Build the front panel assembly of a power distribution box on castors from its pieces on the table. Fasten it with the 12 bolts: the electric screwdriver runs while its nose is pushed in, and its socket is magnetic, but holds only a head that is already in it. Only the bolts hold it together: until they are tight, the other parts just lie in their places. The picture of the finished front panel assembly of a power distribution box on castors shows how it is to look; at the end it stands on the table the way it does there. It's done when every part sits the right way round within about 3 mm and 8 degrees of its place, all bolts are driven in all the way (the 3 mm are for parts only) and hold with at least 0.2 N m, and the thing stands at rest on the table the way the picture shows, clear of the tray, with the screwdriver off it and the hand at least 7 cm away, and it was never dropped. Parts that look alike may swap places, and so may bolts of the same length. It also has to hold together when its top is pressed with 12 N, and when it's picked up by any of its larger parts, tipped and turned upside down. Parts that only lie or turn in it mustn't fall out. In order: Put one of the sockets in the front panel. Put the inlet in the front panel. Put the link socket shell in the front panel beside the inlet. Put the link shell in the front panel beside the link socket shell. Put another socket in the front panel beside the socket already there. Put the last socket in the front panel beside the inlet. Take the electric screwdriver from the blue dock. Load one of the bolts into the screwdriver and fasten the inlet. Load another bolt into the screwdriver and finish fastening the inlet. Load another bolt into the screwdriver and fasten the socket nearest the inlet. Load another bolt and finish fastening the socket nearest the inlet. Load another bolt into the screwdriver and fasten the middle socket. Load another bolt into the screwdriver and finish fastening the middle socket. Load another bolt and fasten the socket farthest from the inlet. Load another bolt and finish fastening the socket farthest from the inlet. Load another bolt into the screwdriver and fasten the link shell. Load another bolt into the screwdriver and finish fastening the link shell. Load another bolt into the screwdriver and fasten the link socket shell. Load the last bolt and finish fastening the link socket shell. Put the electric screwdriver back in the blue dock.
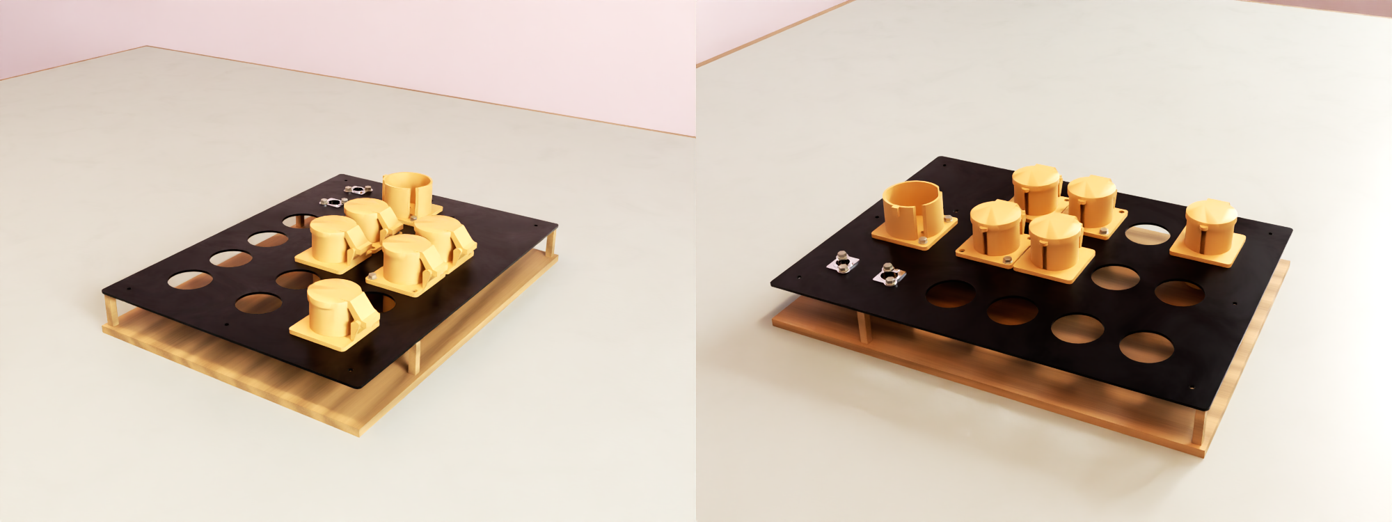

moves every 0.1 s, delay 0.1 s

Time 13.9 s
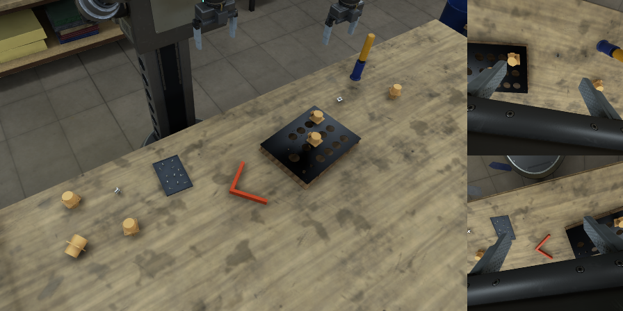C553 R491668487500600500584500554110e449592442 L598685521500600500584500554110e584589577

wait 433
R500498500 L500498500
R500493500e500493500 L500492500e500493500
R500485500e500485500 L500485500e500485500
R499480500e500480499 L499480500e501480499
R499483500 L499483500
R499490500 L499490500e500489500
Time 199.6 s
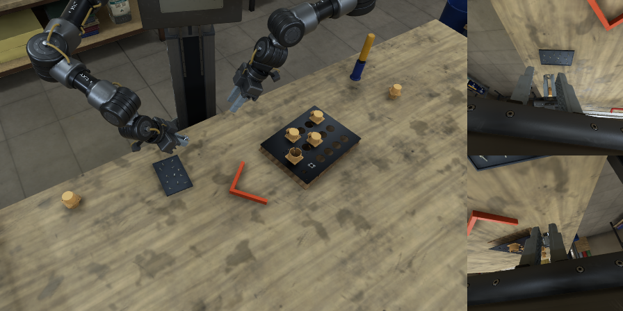C553 R469726436553574541446492584013e383653443 L503701449452587491519500402034e588625485

R546487525511508489500 L488520498
R540490521510507491500 L493515499
R529492515507505493500 L496507500
R518494510504503496500
R508497504502502498500 L500500501
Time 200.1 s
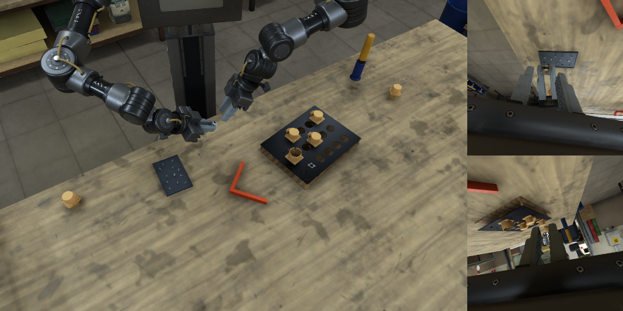C553 R490720447569557545455485588013e388664445 L497710448451587491519500402034e584630481

R503499502 L500500500
hold
hold
hold
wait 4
L498504499499501501500
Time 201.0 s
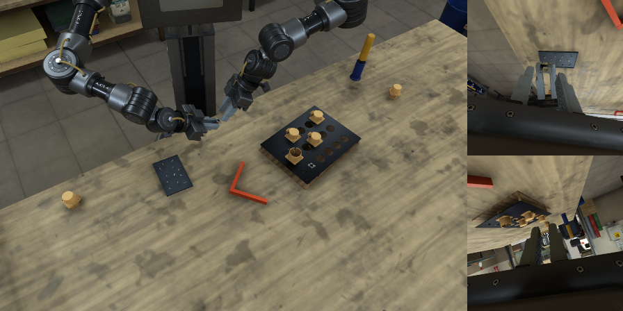C553 R492719448571555545456485588013e388666446 L497710448451587490519500402034e584630481

L496508499497502502500
L494511498496502502500
L493511498496502501500
L494510498
L495508499
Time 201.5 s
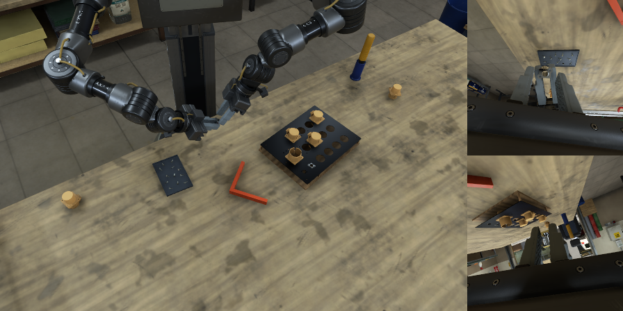C553 R492719448571555545456485588013e388666446 L495714448449585488516496401034e584634481

L497504499
hold
L499500500
L499500501500500500466
hold
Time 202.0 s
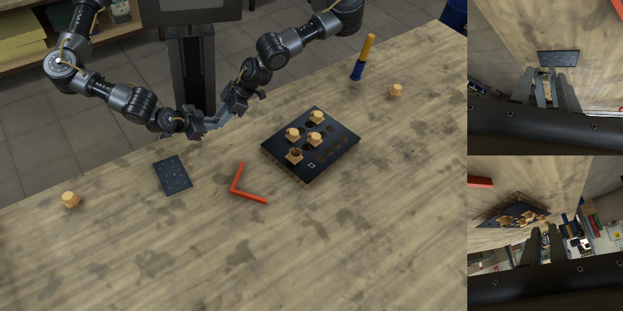C553 R492719448571555545456485588013e388666446 L493716447449585488516495401034e583636480

hold
L500500500
hold
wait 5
R500500500499501500515
R500500500500500500500
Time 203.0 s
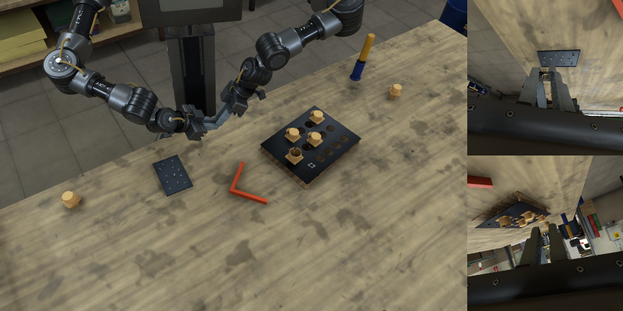C553 R492720448570555545456484588013e388666446 L493716448449585488515495401020e583636480

hold
hold
hold
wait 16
R498498499 L501498501
R495495497 L504494502
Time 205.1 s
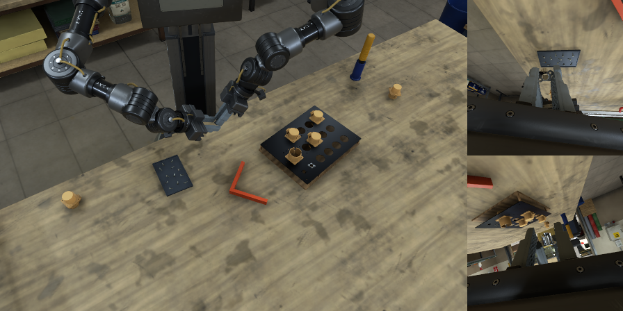C553 R492720448570555545456484588028e388666446 L493716447449585488516495401020e583636480

R489491493 L509489501
R483486490 L516486500501499500500
R476484487499500501500 L525490497502498499500
R472484487498499502500 L534499492504496497500
R466486488495498505500 L542509487506494495500e510494509
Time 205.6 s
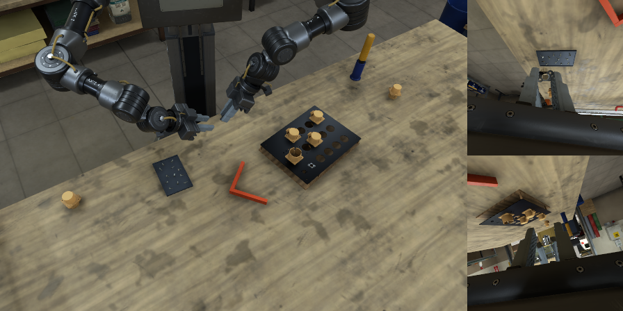C553 R486715444570555545456485589028e383662446 L499711447449585488517496402020e587633483

R458489487492496508500e478469499 L547514483507493494500
R451491487490495511500 L550516483507493494500
R448490487489494513500 L551515483506493494500
R446493489488494514500 L552518484506493494500
R446491487488494513500 L551516483506493494500
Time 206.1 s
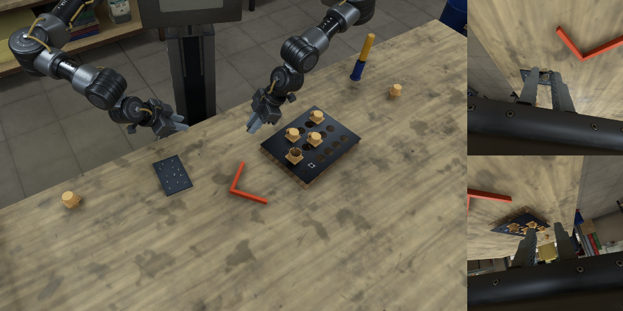C553 R464709438559570540453490587028e372647446 L522718439458590493528505404020e591631487

R445491486488494513500 L551516483506493494500
R445491486488494513500 L549516483506492494500
R445492486488495514500 L549516484507492494500
R445492487488495514500e485466510 L550515483507493494500
R446491486488494514500e486461511 L548515483506494494500e482504486
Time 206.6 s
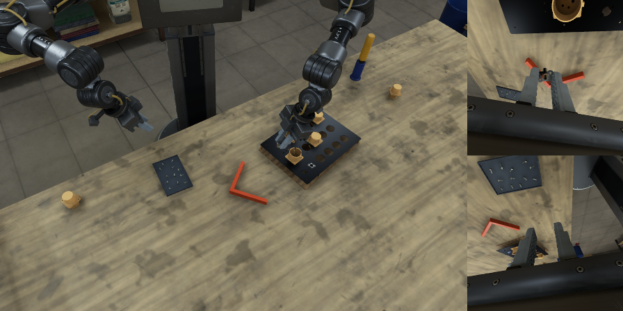C553 R437705432538588528446496584028e362633449 L547726431467595498540512409020e590634486

R445490486488494514500e487459513 L545517485506494494500
R445489486488494514500 L537519487505494494500
R444489487488494514500e487467515 L526523491503496496500
R448490487489495513500 L515527495501498497500
R454490488490496511500 L507530498
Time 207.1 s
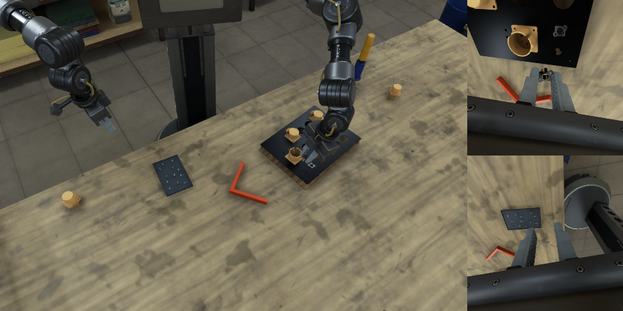C553 R410700425514598512439499579028e355616456 L567735424475597504550517415020e580639479

R465493491492497509500e490489510 L502527499
R476495494494497506500 L500520500500500500500
R487497496496498504500 L500512500
hold
R499500500
